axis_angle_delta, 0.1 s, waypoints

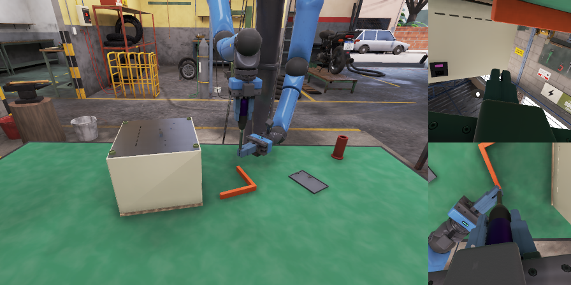R 531 131 236, 0 0 -100, 61 -79 0, 31. L 522 134 93, 94 -35 0, 35 94 0, 3. Base. Camera 1181 369 492, -78 -42 -46, -47 88 1

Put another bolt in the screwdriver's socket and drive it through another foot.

right position: 0.0 0.0 0.3; rotation: 0.35 0.13 -0.93 0.4; gripper: 2.1
left position: 0.0 0.1 0.2; rotation: 0.63 -0.77 -0.08 1.0; gripper: 0.5
base: 0.0 0.0 0.0
